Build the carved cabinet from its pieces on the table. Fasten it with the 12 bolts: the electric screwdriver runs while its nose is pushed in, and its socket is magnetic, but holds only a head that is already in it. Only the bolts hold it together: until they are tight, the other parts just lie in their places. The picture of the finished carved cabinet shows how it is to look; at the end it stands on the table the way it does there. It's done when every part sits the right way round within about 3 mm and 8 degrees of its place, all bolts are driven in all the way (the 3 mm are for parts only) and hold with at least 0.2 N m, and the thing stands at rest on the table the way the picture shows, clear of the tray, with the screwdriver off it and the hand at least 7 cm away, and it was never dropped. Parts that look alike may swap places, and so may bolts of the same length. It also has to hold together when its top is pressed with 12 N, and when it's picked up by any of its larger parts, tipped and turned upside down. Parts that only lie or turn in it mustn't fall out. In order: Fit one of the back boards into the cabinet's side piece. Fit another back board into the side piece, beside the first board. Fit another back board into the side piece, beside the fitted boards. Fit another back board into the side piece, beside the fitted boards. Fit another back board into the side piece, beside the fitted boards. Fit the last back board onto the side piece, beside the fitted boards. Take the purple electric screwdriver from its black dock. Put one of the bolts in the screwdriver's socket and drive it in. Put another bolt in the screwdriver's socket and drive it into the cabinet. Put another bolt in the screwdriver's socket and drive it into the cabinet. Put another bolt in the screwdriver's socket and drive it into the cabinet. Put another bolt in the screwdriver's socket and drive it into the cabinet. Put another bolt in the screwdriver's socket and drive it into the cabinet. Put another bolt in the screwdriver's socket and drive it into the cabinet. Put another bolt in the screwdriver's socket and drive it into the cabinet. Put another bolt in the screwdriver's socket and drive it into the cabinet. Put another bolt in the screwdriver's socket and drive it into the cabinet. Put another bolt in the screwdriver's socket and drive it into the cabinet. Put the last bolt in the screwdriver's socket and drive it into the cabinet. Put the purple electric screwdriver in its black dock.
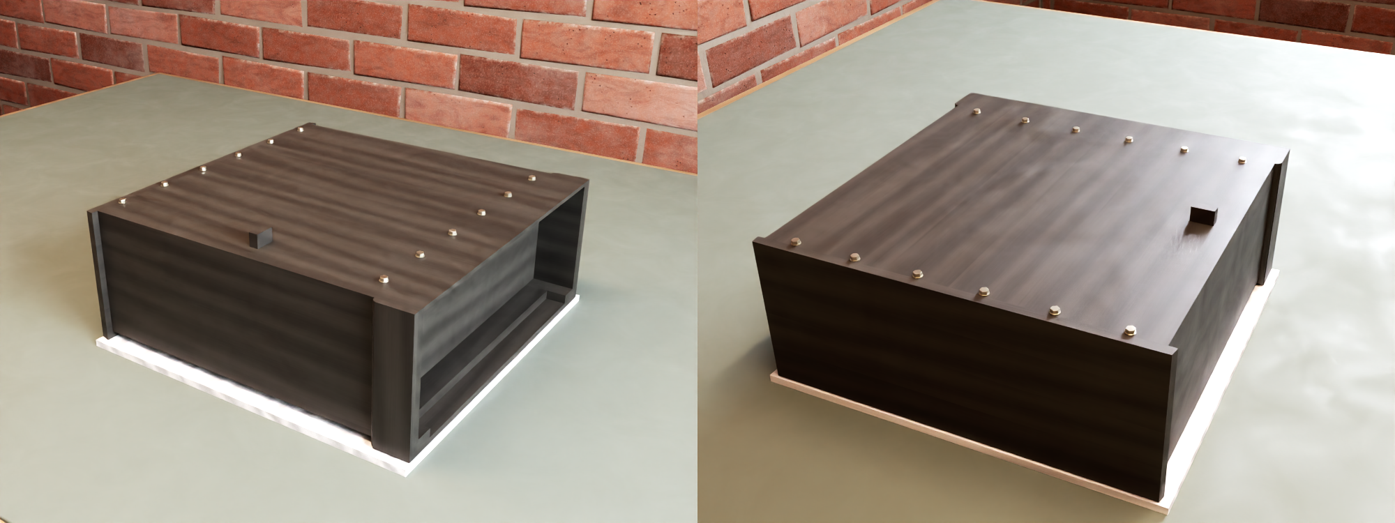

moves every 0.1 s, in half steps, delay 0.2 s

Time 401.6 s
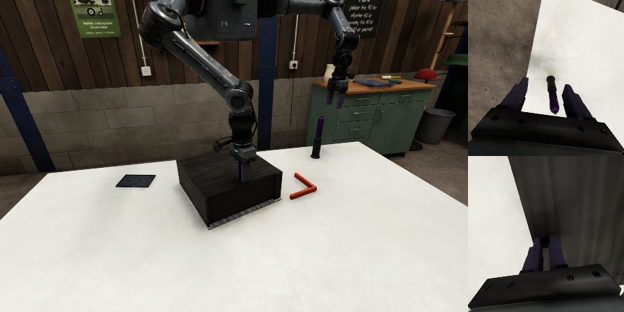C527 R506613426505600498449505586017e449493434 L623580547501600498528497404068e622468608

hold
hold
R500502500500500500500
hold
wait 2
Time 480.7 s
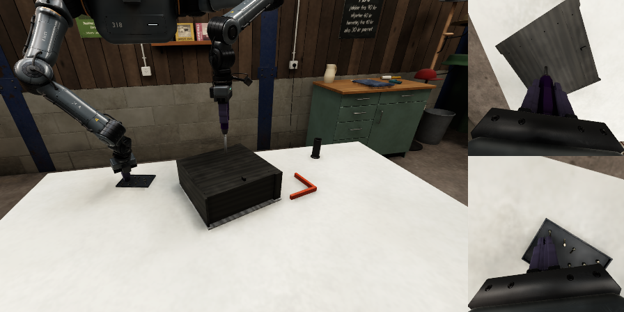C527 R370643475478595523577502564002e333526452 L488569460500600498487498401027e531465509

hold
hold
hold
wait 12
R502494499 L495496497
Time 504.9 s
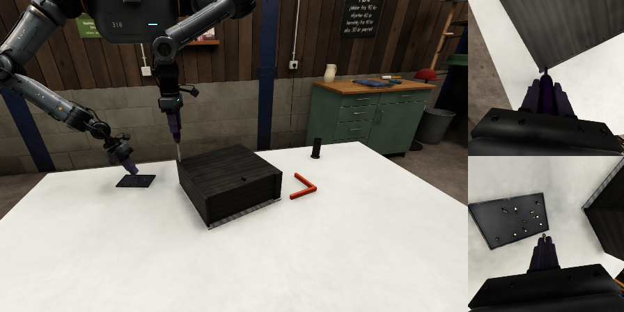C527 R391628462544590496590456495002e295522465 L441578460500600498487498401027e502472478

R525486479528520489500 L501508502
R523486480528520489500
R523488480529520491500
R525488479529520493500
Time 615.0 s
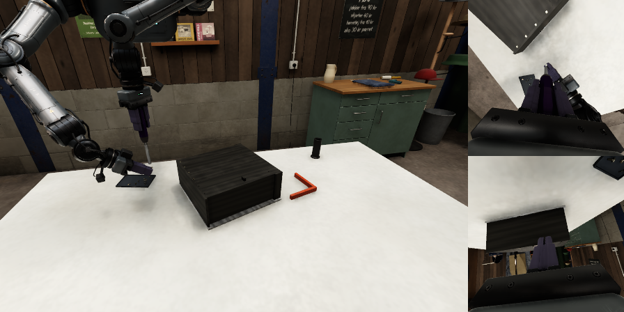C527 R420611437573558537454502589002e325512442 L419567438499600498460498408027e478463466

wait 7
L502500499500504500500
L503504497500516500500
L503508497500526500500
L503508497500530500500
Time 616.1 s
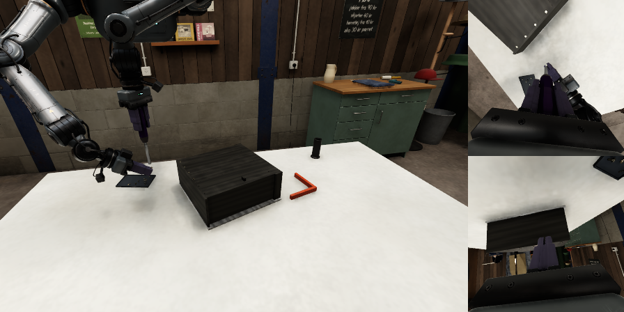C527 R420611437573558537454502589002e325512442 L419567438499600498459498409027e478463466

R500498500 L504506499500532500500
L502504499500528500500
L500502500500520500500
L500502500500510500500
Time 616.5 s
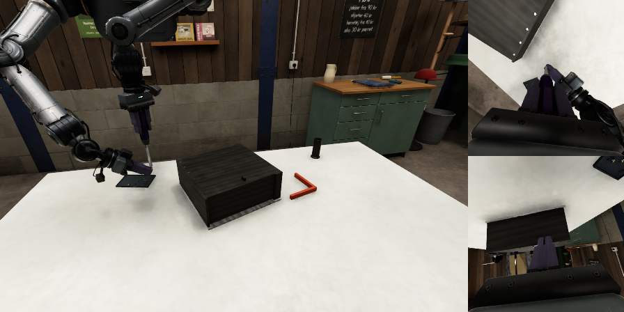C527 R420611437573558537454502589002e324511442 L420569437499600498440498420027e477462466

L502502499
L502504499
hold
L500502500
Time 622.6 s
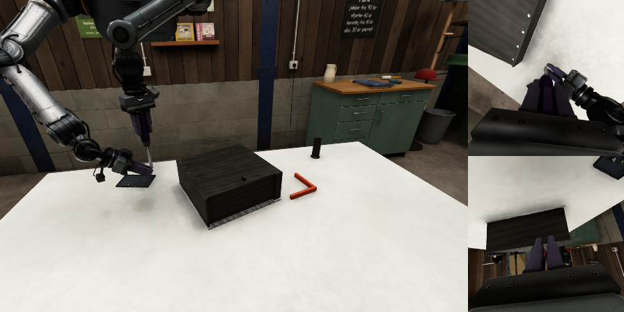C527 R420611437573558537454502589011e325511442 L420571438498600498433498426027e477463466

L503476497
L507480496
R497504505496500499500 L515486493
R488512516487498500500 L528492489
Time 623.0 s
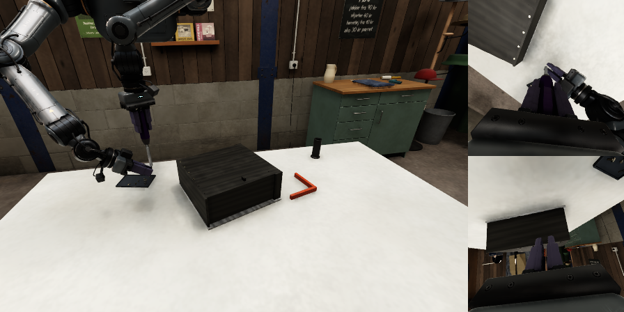C527 R420611437573558537454502589011e324511442 L420568437498600498433498426027e477461466

R483520525477494501500 L539496483
R485522524463488502500 L546498481e526488508
R484522522452484501500 L555498476
R483522520446482503500 L561500474
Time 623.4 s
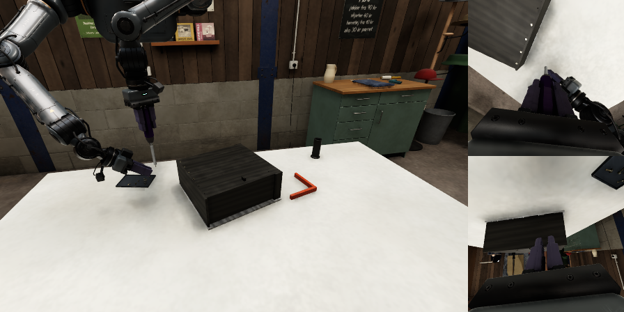C527 R417613440572562532452511587011e321512443 L426566435498600498433498426027e481459467

R480522523444482508509 L561500474
R482520523442480510500 L561500474
R481520521445476513500 L563500473
R480520521447476517500 L565500473
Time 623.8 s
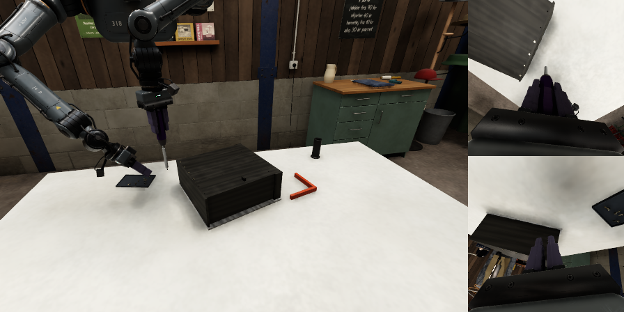C527 R414618445567573515440541569011e316510443 L439566430498600499433498426027e488458470

R481520521447476519500e511508494 L563500473
R480522521450474520500 L561502474e518494509
R481520519451472524500e518520505 L559502475
R481520519452472528500e516530516 L551504475
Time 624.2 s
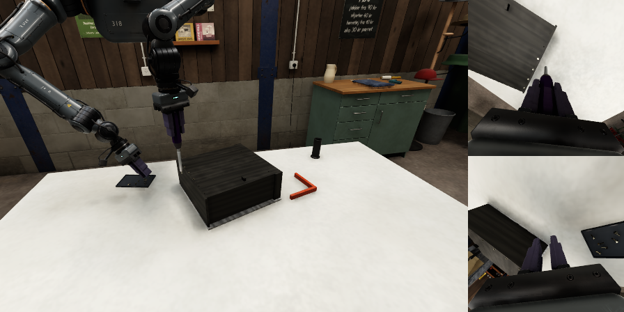C527 R409622450556582493424555535020e316511443 L453567424498600499433498426027e494458472

R480522521455474529500e514538523 L539514485
R480518521456474533500 L523518488
R479520519457474537500e536534520 L513524494
R481520519462474538500 L505518496e504524501
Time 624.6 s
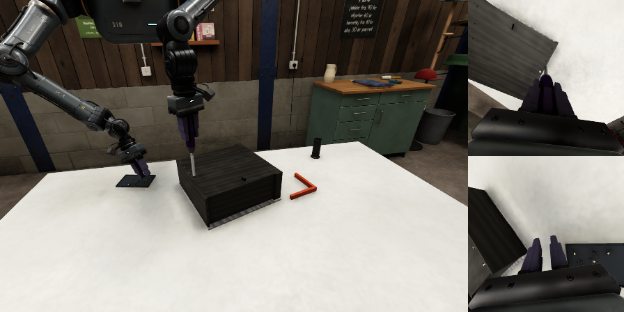C527 R405627454543586473410544498020e320517446 L464569419498600498433498426027e496458473

R476526524467476536500 L501512502
R480528523474480530500 L501504502
R486532521481488521500
R492532513
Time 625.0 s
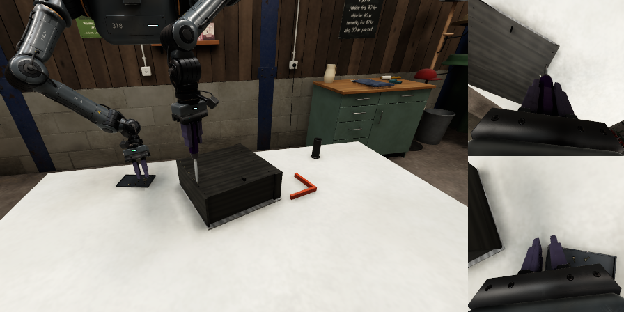C527 R401631459528586456405517473020e331523449 L465573419498600499433498426027e496463473

R497524505
R499510498500500500500
hold
hold
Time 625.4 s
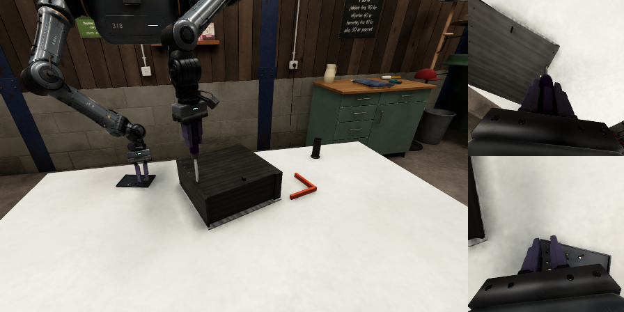C527 R398638462521583449407502464020e338527453 L466573419498600498433498426027e496463473

hold
hold
hold
hold
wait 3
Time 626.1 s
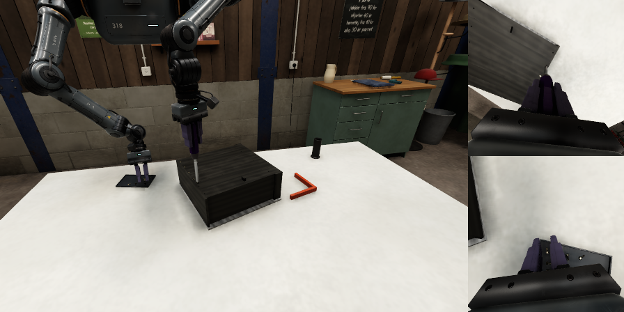C527 R398638462521583449407502464020e338528453 L466573419498600498433498426027e496463473

hold
hold
hold
hold
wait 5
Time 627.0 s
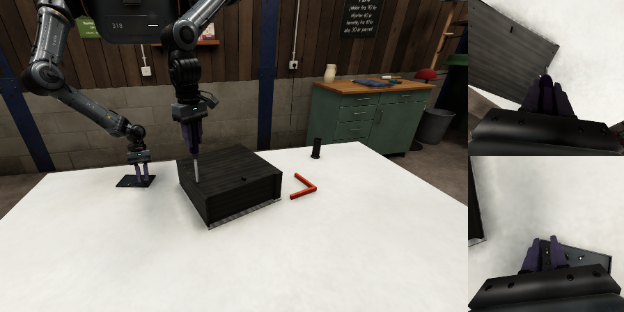C527 R398638462521583449407502464020e338528453 L466573419498600498433498426027e496463473

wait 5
R500502500500500500489
L503502497
R503504501500498500500 L504504494
R503508501
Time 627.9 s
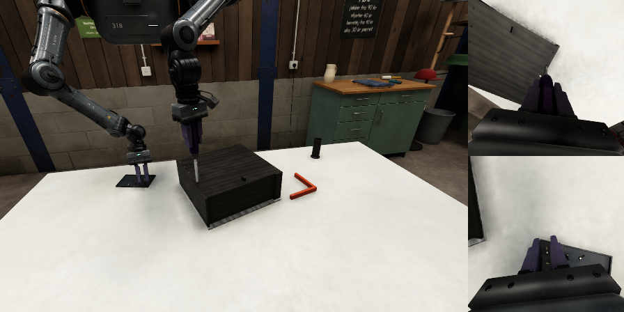C527 R398639462521583449407502464020e338528453 L466573419498600498433498426027e496463473

R501508502500498500500 L503502497
R500508500 L502504499
R501506497 L500504500
R502506499
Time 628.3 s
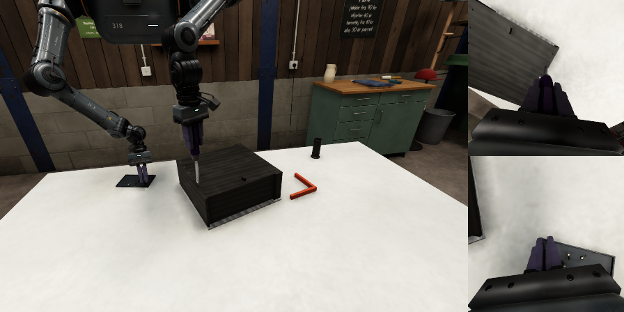C527 R398640463522583449407502463008e338528454 L466575418498600498433498426027e496464473

R502506499 L502500499
R500506500 L500502500
R500506500 L500502500
R500504500 L500502500
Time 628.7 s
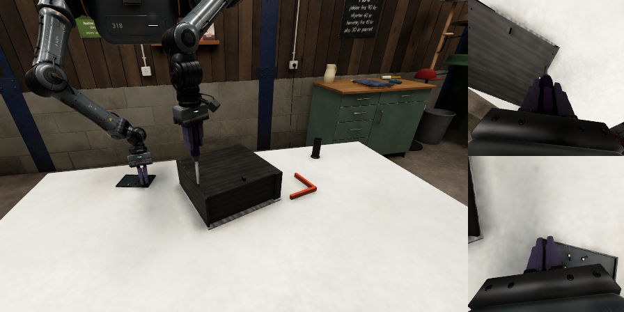C527 R398642462522583449407502463008e339529455 L466575418498600498433498426027e496464473

R500504500
hold
hold
hold
hold
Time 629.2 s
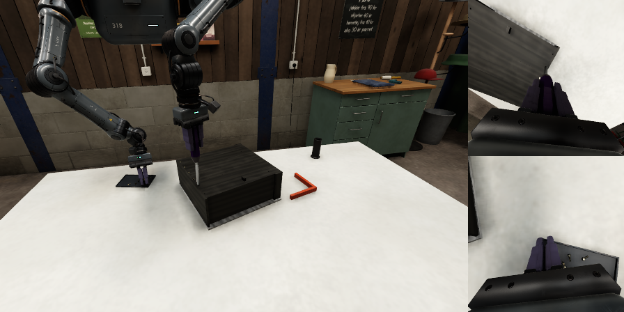C527 R398642463522583449407502463007e339529455 L466576418498600498433498426027e496465473

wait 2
L501498497
L501500497
L500502500
hold
L500502500
hold
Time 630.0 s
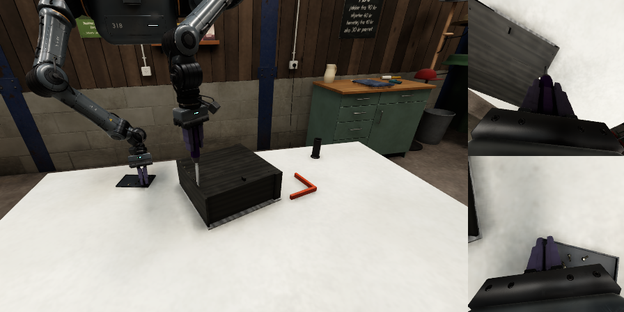C527 R398642463522583449407502463007e339529455 L466576418498600498433498426027e495465473

hold
L500502500
hold
hold
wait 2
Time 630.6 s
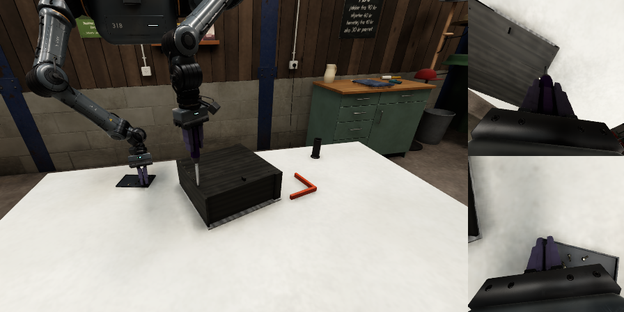C527 R398642463522583449407502463007e339529455 L466577417498600499433498426027e495466473

hold
L501500502
hold
L501498502
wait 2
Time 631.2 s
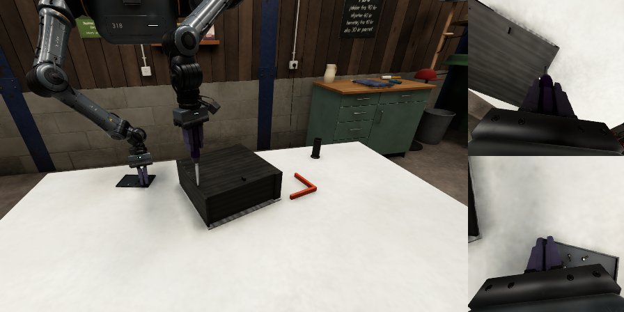C527 R398642463522583449407502463007e339529455 L466577418498600498433498426027e495465473

hold
L501500497
hold
L502500499
L500500500497500499500
hold
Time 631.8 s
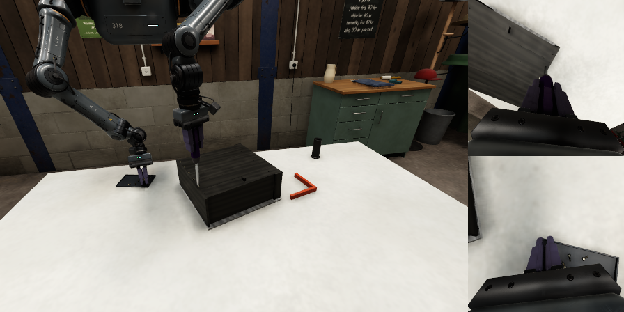C527 R398642463522583449407502463007e339529455 L466577418498600499433498426027e495466473

hold
hold
R500504500501500502492
R500502500
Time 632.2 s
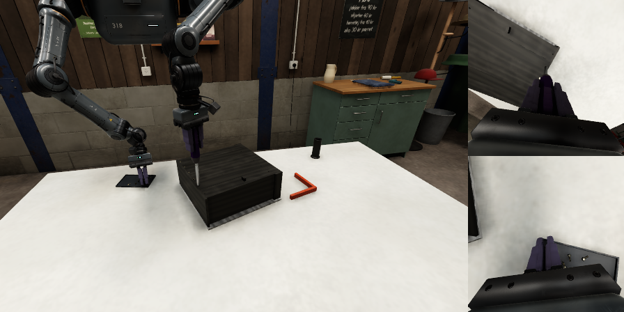C527 R398642463522583449407502463007e339529455 L466577418498600499433498426027e495466473

hold
hold
hold
hold
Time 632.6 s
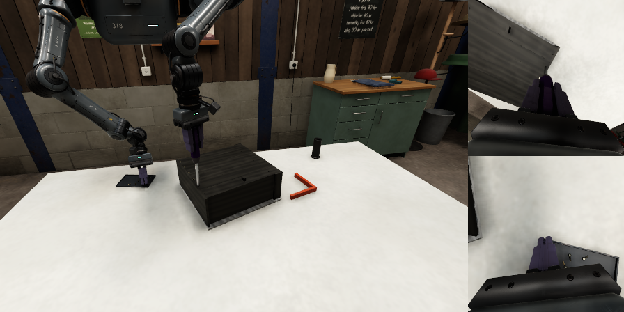C527 R398642463521583449407501463002e339529455 L466577418498600498433498426027e495466473

hold
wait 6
R501488496
R502468493501500497500
R506462487506504492500 L501502497
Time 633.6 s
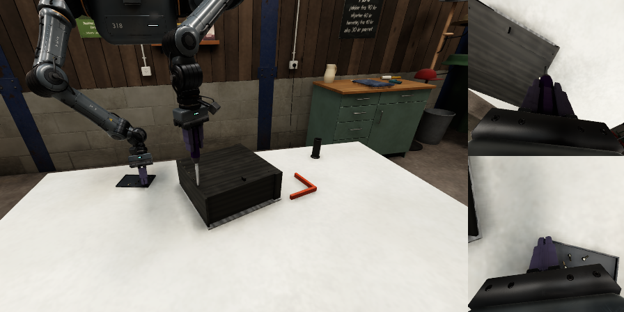C527 R398642463521583449407501463002e339529455 L466577418498600498433498426027e495466473

R509468482514512485500 L501506497
R513474483519516481500 L500508500
R513480483520516479500 L500510500
R512484486522518478500 L500510500
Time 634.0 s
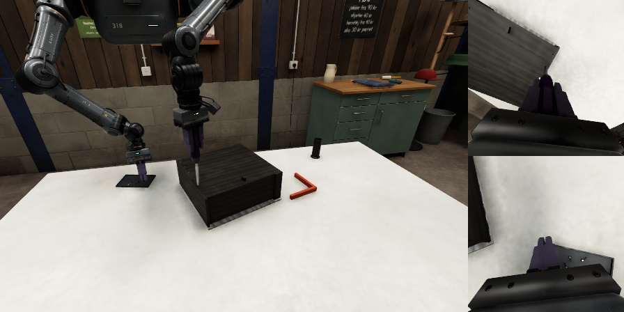C527 R400635460524585453406509468002e334525451 L466577418498600499433498426027e495466473

R513486487522518478500
R513486487523518480500 L500508500
R513484487525518481500
R512484486525518481500
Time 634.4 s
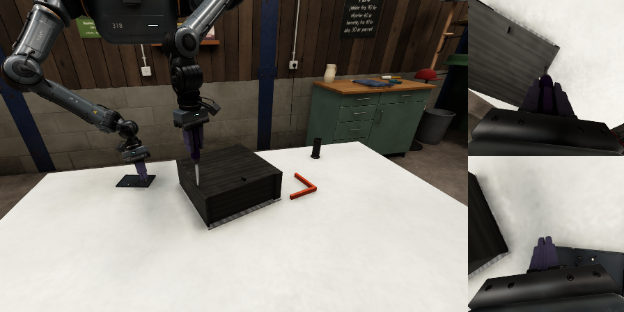C527 R403631457533587463406529484002e323523450 L466577418498600499433498426027e495466473

R510486486526518483500
R513486487527518485500
R512484486527520485500 L502508499
R512484486527520485500
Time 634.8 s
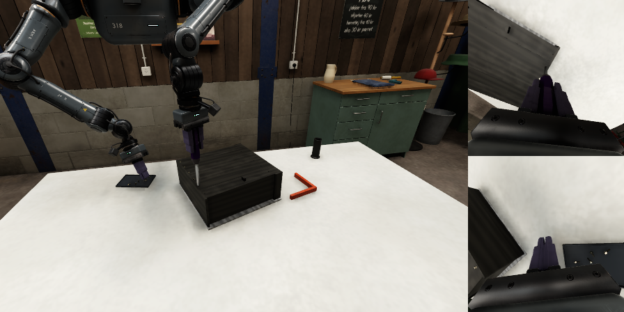C527 R406628454540588475410543504002e316521451 L466578418498600499433498426027e495466473

R510486486529518486500
R512486486530518488500 L500508500
R512486486528518489500
R513486487529518491500
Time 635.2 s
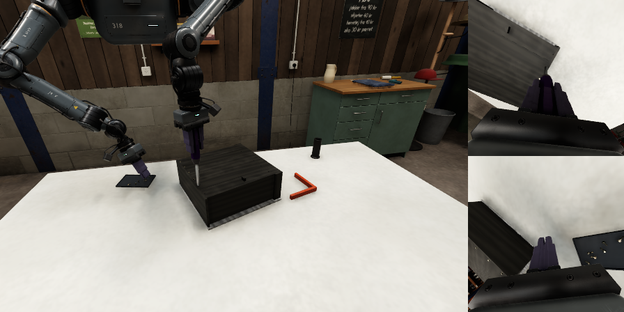C527 R408625451547587486416549525002e312520451 L466578418498600499433498426027e495466473

R512486486531518492500
R512484484531518492500
R513484487529518493500 L500508500
R513486487530518495500
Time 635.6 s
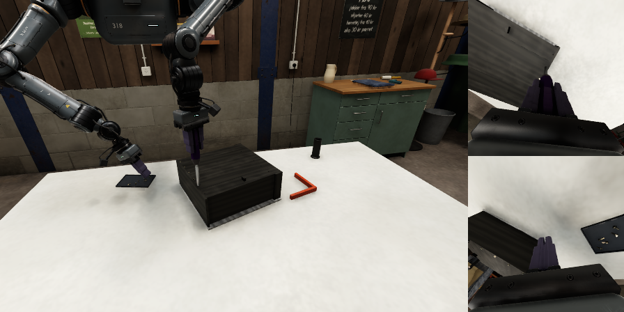C527 R411621447553585500427546550002e311519450 L466578418498600499433498426027e495467473

R512486486532518496500
R512484484532516496500e517492493
R510484486530516496500
R512484486531516498500
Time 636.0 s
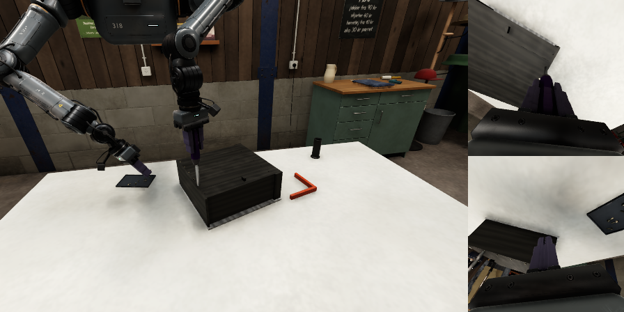C527 R414618444558581512437534570002e313519450 L466578418498600499433498426027e495467473

R513486487532516500500
R512484484529514499500
R512482484525510500500 L502508499
R513482481519508500500
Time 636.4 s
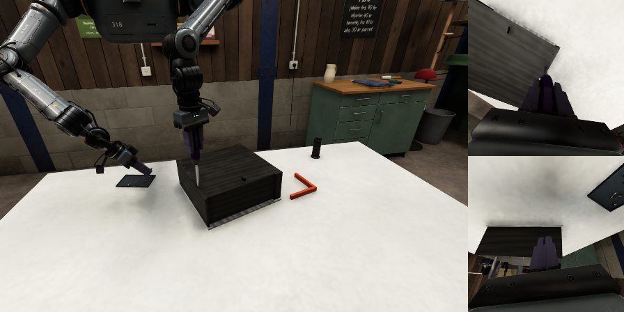C527 R416615441561576524447516583002e317518448 L466578418498600499433498426027e495466473

R513484481513506500500
R507490489
R503496495503500501500
L500508500
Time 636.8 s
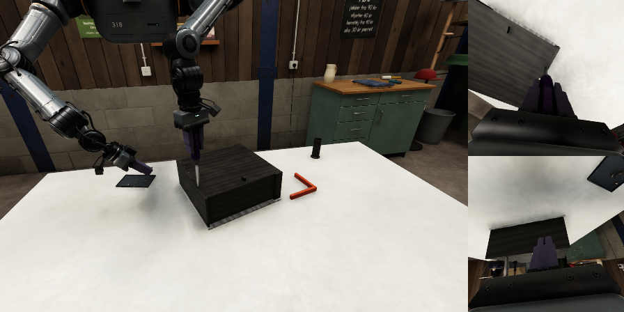C527 R419611437563571531453503588002e321517446 L466578418498600499433498426027e495467473

hold
hold
hold
hold
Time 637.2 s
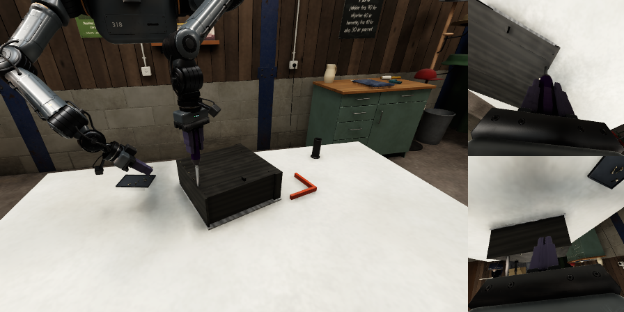C527 R419610436563571532453502588002e322517446 L466578418498600499433498426027e495467473

hold
hold
hold
hold
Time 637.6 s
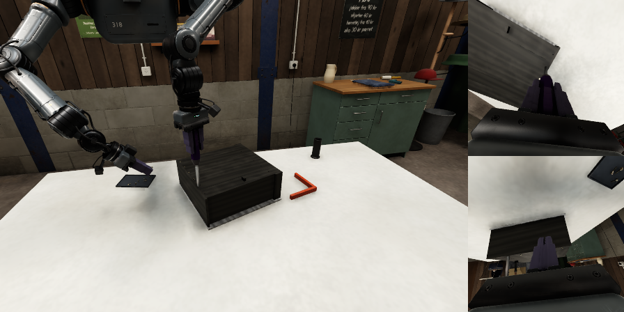C527 R419610436563571532453502588002e322517446 L466578418498600499433498426027e495467473

hold
hold
L500508500
hold
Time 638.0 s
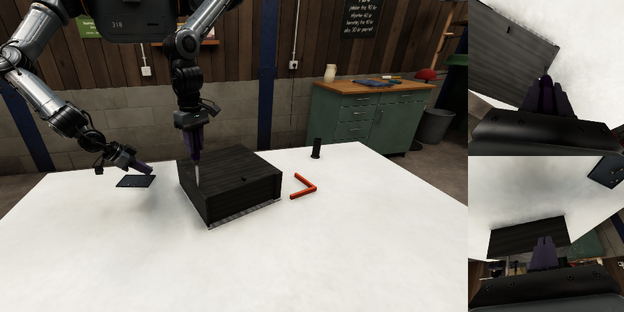C527 R419610436563571532453502588002e322517446 L466578418498600499433498426027e495467473

hold
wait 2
L502504499
L502500499
L502498499
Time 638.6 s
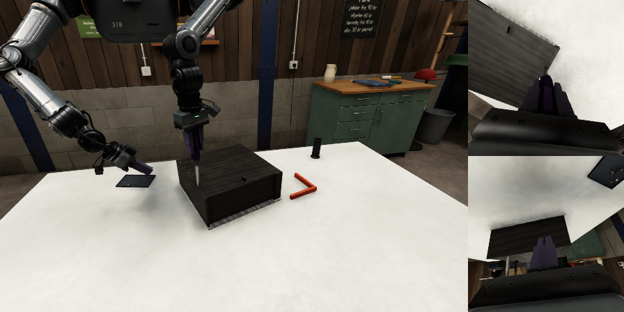C527 R419610436563571532453502588002e322517446 L466579418498600499433498426027e495467473

L500494500
L500490500
L501482497
L501476497
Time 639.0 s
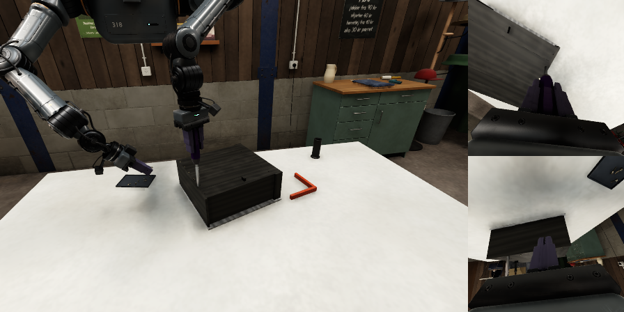C527 R419611436563571532453502588002e322517446 L466578418498600498433497426027e495466473

L500476500
L501478502
L500478500
L499482498
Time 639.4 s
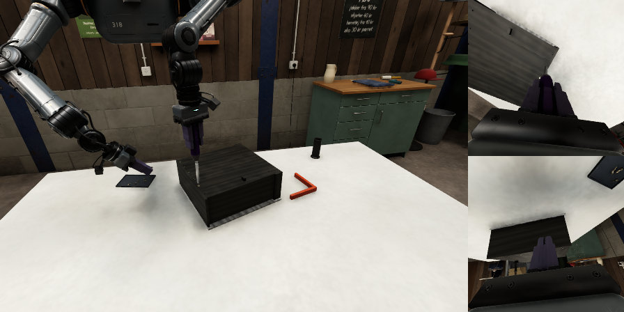C527 R419610436563571532453502588002e322517446 L467574418499600498433497426027e496463473

L498486501
L500490500
L502492499
hold
